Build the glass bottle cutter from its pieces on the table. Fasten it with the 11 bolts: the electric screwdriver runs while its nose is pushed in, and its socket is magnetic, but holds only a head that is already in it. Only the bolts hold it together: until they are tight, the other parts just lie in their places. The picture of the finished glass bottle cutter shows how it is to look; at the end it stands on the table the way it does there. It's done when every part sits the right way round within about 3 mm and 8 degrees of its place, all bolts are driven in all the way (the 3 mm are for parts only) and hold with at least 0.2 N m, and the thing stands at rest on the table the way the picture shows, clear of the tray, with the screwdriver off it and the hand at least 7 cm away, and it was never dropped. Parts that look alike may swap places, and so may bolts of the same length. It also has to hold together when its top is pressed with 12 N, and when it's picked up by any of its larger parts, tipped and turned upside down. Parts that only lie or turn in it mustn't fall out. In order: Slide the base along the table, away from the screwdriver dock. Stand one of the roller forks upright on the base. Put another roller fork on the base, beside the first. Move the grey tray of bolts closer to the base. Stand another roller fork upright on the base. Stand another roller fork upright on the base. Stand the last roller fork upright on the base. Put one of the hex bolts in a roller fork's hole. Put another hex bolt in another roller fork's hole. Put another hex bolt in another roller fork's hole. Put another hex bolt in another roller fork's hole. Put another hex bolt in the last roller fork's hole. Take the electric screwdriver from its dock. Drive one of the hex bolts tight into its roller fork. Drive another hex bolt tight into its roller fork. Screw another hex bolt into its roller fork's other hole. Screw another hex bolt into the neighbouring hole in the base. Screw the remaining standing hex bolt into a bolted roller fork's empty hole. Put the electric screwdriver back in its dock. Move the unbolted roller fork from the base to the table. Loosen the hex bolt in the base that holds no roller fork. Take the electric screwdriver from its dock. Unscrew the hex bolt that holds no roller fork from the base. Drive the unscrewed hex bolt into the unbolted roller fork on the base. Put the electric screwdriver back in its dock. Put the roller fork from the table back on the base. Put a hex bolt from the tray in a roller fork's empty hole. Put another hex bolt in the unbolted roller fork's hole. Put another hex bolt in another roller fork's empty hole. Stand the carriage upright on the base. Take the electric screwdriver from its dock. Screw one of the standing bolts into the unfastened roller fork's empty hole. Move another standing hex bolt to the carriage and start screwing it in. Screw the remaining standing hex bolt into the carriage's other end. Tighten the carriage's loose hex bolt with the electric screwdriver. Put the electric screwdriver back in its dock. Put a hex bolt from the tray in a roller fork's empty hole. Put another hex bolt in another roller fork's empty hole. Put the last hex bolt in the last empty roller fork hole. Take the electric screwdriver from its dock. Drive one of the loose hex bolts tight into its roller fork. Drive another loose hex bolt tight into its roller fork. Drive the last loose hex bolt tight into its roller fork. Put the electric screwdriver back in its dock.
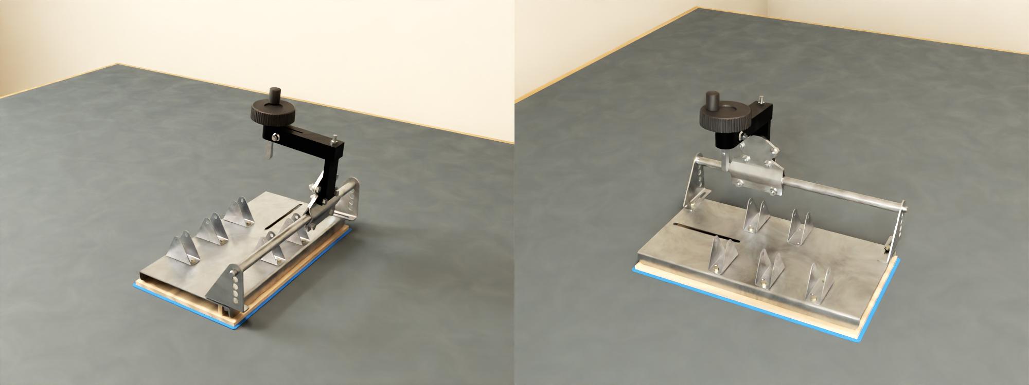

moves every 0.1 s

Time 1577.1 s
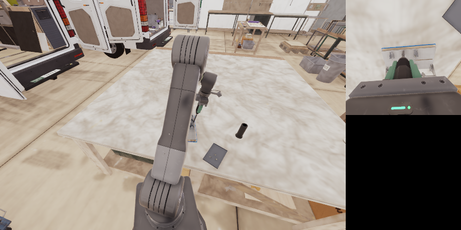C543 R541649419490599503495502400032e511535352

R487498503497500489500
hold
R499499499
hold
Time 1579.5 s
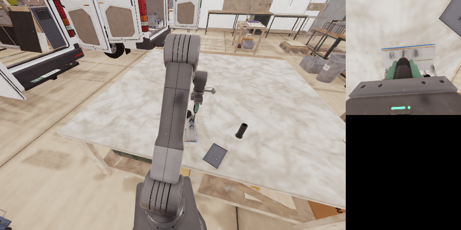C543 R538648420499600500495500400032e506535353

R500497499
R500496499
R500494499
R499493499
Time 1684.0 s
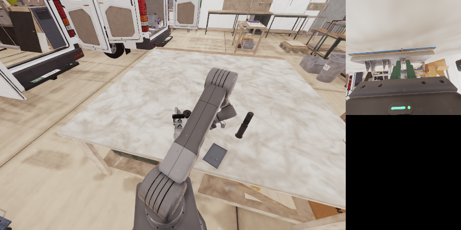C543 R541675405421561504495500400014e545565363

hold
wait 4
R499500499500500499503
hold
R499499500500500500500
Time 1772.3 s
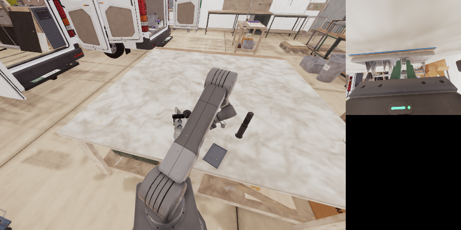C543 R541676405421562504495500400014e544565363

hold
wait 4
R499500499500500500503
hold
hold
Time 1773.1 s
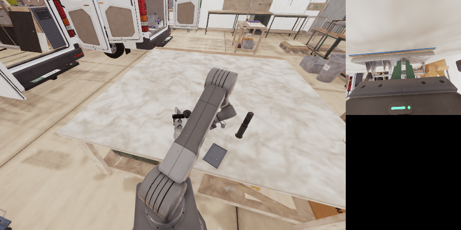C543 R541676405421562504495500400011e545565363

hold
R499499499500500500503
R499499499500500500497
hold
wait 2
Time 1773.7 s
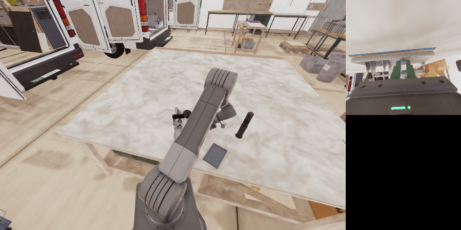C543 R541676405421562504495500400014e545565363

hold
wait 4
R499499499501500500503
hold
R500499499500500500500
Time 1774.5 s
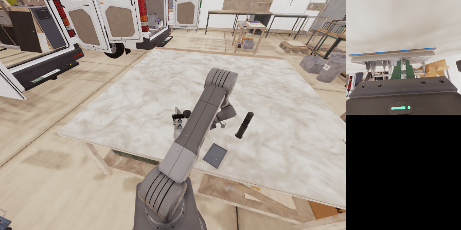C543 R541676405421561505495500400011e545565363

hold
R499499499500500500503
R499499499500500500503
R499499499500500500503
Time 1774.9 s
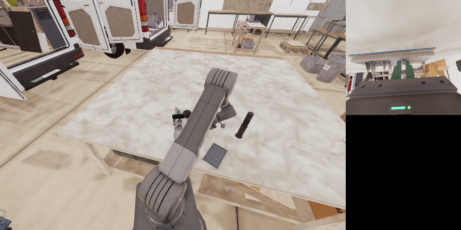C543 R541676405421561504495500400014e545565363

R500499499500500500503
R499499499500500500497
hold
R499497499
R500495499499501500500
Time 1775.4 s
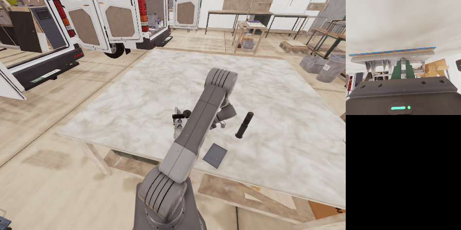C543 R541675405421561504494500400011e545565363

R501493496496505500505
R502492493492508500500
R502493491489512500500
R501495489486515501500
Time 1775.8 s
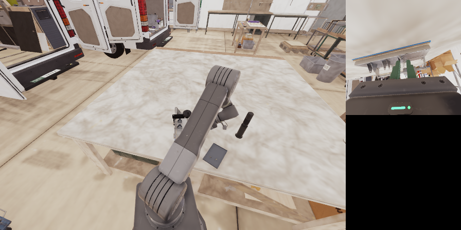C543 R542673403422562507483489402016e545562360

R501496487484516502500
R502496486483517502500
R502496486483517502500
R502496486483517502500
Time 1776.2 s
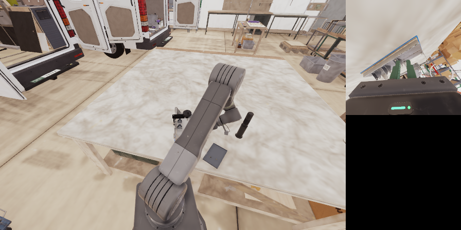C543 R543671397422562512458463417016e546558357

R502496486483517502500
R503497486483517502500
R503497486484517503500
R503496486484517503500
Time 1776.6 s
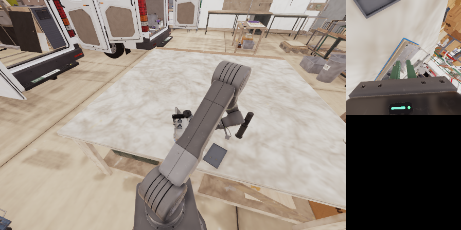C543 R544670391423562516442443442016e547555352

R503496486483517503500
R503497485483517503500
R502498485483517504500
R503498485483517504500
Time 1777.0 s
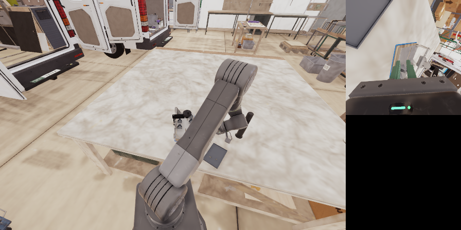C543 R545669386425563520435430470016e549552348

R504499485483517504500
R504499485483518504500
R503500485483518505500
R503500486484518505500
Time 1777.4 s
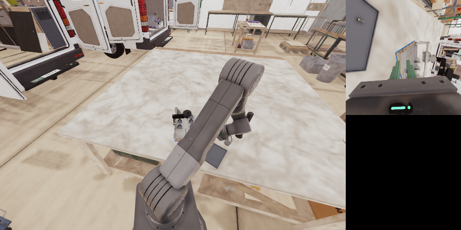C543 R547670379426563524438423511016e551550344

R503500486484518505500
R502500487483518505500
R502501487483518505500
R503501487484518505500
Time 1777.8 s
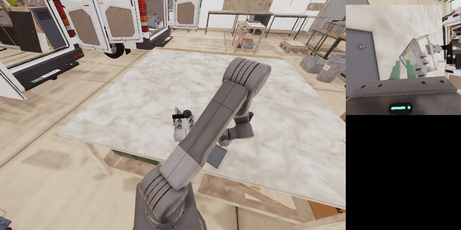C543 R549670374429564528451425545016e552548340

R502500486484518506500
R502500486484518506500
R502502487484518506500
R503503487484518507500
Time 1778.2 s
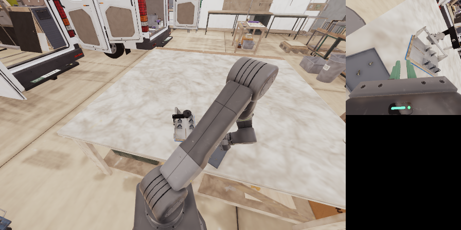C543 R550671369431565532471434569016e554547336

R503503486484518507500
R503504486484518507500
R502504486485518507500
R502505485485517507500
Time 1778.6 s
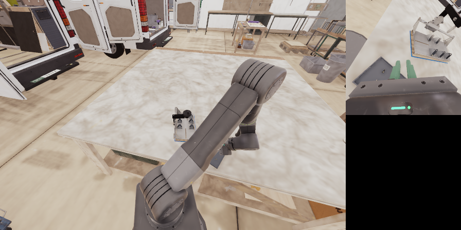C543 R551673362433565536502454589016e557547333

R502504485485517507500
R502504486485518507500
R502504486485518507500
R503505487485518508500
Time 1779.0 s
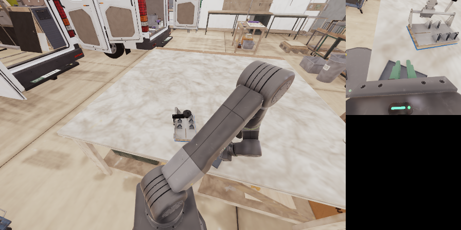C543 R553675357436566538530476592016e559547329

R503505488485518508500
R502506488486517507500
R501507490489513506500
R501509493492510504500
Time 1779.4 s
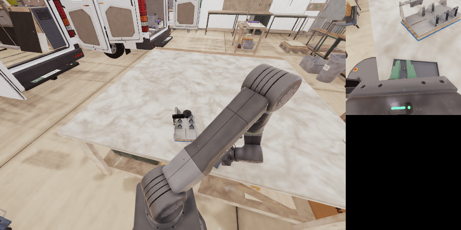C543 R554678352438567541552497585016e562548326

R501508496496506502500
R500506498
R499504499
hold
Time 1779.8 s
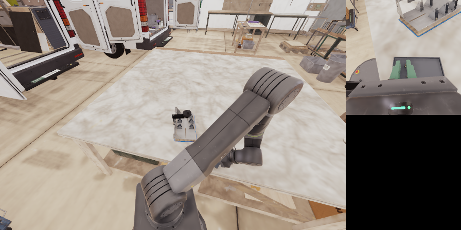C543 R554680351438567541555499583016e564550326

R499500500500500500500
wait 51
R500500500500500500497
R500502500
R500505500
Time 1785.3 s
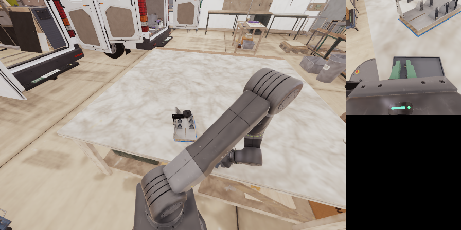C543 R554681352438567541555500583016e565551326

R500506501
R500506502
R500504501
R499502500
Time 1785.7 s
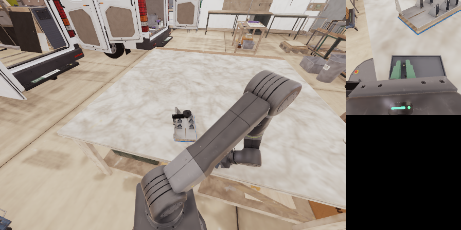C543 R554683352438567541555500583013e566553327

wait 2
R499501500500500500503
R499501500500500500503
R499501500500500500503
R499501500500500499497
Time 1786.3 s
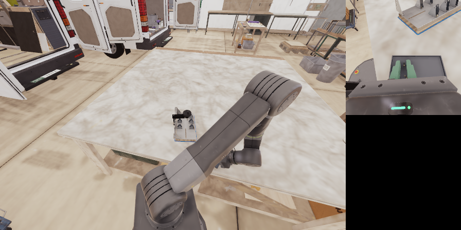C543 R554683352438566541555500583016e566553327

hold
hold
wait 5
R499501500500500500503
hold
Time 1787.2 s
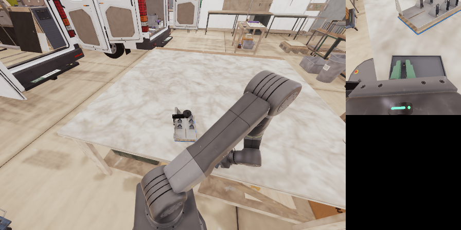C543 R554683352438567541555500583013e566553327

hold
R499501500500500499497
hold
hold
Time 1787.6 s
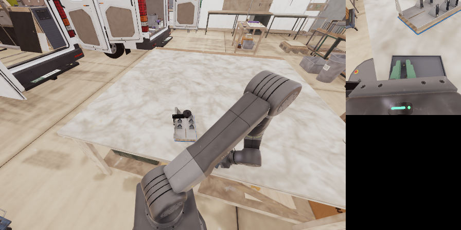C543 R554683352438567541555500583014e566553327

hold
hold
hold
R499500500
R500499500
hold
R500500500
R500501500
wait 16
R499500500
R499499501
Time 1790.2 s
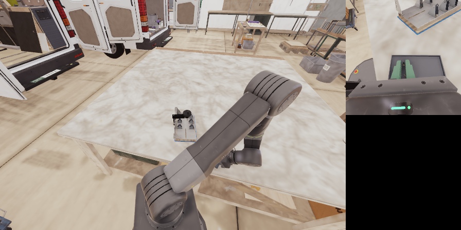C543 R555683352438567541555499583011e566553327

hold
hold
R498501500
hold
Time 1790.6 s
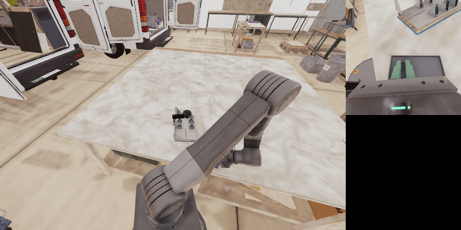C543 R555683353438567541555499583011e566553328

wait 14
R499501500500500500497
hold
hold
R500501499499500500507
R500501499499500500497
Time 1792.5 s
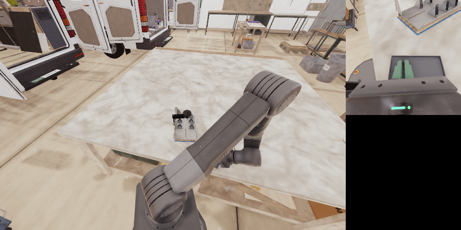C543 R554683353438567541555500583007e566553328

R499501500500500499500
R499501500500500499497
hold
hold
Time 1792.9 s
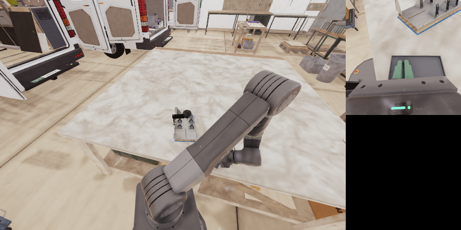C543 R554683353438567541555500584006e566553328

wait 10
R499498500
R500495500
R499489501502498499500
R497484503504495498500
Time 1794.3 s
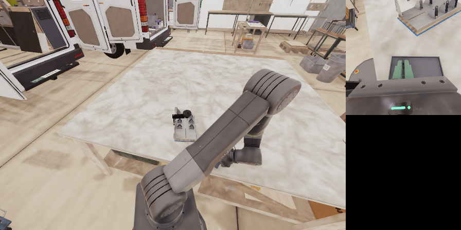C543 R554681353438567541554499584006e564551327

R496482507507491496500
R498483511510487494500
R498485513513484493500
R497487514515482492500
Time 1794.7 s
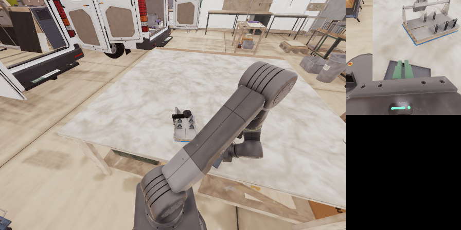C543 R554675356437567539541486590006e559546328

R497488515516482492500
R497488516516482492500
R497488516516482492500
R497488516516481492500
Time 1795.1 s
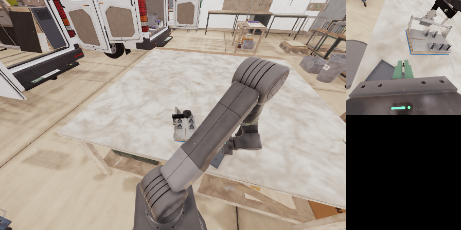C543 R553670363434565537513461591006e555544331

R496487515516481493500
R496487515516482493500
R497487515517482493500
R497489515517482493500
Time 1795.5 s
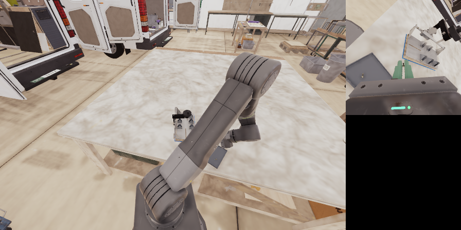C543 R552664370431564533480439576006e551543334

R497491515516482493500
R497493515516482494500
R496495517516483494500
R495497518516483494500
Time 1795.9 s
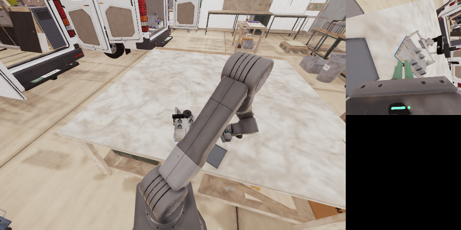C543 R551661377429563530456426551006e549543337

R495497519516483494500
R496497518516483494500
R496497518516483495500
R496498518517482495500
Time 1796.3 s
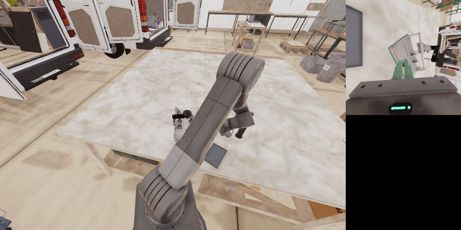C543 R549660385427563526440422520006e547545342

R496499518517483495500
R496499517516483495500
R496498516516483495500
R496498516517483496500
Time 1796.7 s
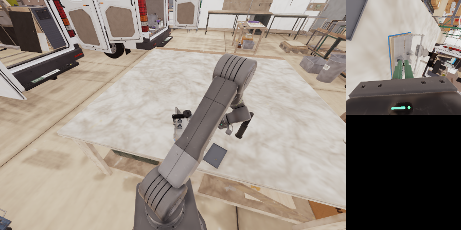C543 R548660393425563522434426484006e545548347

R497498516517483496500
R497500516517483496500
R496502516517483496500
R496503517517483496500
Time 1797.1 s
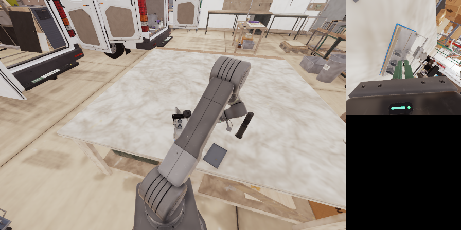C543 R547660400424562518439438451006e545551351

R496504517517482497500
R497507516517482497500
R497509515517483497500
R496509514517483497500
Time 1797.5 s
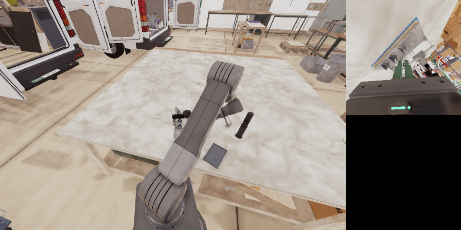C543 R546663408422562513453457423006e544557357

R496508514517483497500
R496507515518483498500
R496508516517483498500
R497509515517483498500
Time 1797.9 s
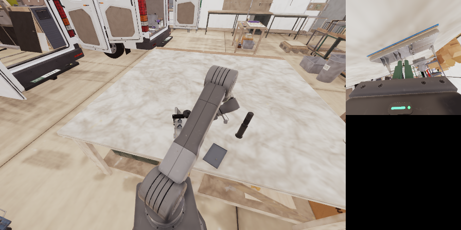C543 R544667414422561508475480405006e543563362

R497509513515485499500
R497509511512488499500
R497508507508492499500
R497506503505496500500
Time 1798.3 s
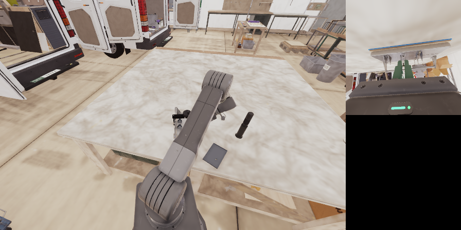C543 R543671419421562504493498400006e543569367

R498503501
hold
R499499499500500499500
hold
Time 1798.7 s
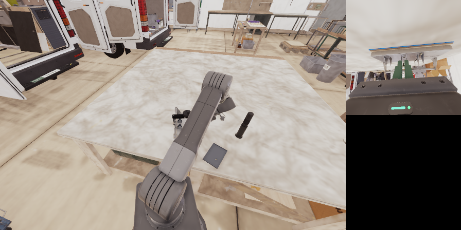C543 R543672420421561505494500400006e543570367

hold
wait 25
R499500499
R498503499
R496507499
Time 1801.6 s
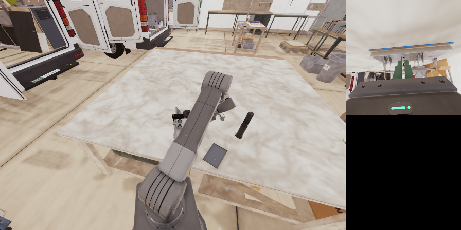C543 R543672420421562505494500400006e543570367

R493511499
R491512499
R492511499
R495508498
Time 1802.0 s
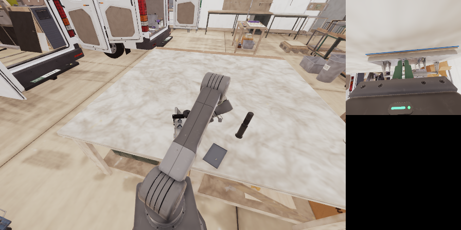C543 R540677420421562505494500400006e542573369

R497505498
R498503499
R498502500
R498501500
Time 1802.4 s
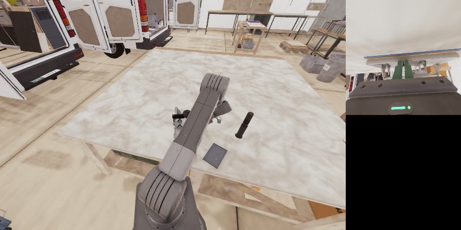C543 R539679420421562505494500400006e542574370

R498499498
R499499496
hold
R500499499
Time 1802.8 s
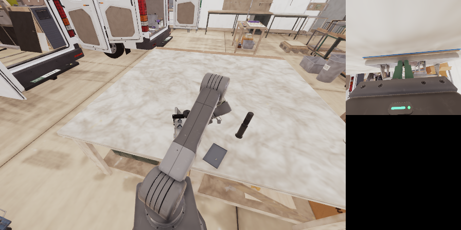C543 R539680419421562505494500400006e542573370

R500500501
R500500502
hold
R499500499
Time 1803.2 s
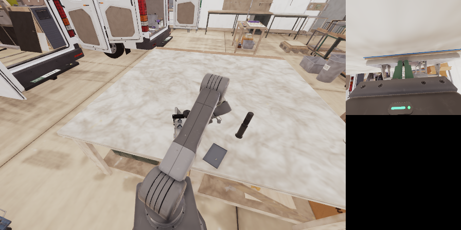C543 R539680420421562504494500400006e542574370

R500500497
R500500497
hold
R499499498500499500500
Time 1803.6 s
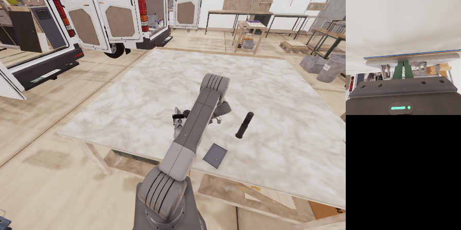C543 R539680420421562505494500400006e542574370

hold
hold
hold
hold
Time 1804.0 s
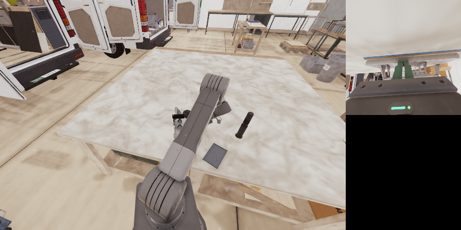C543 R539680420421561504495500400006e542574370

hold
hold
hold
hold
hold
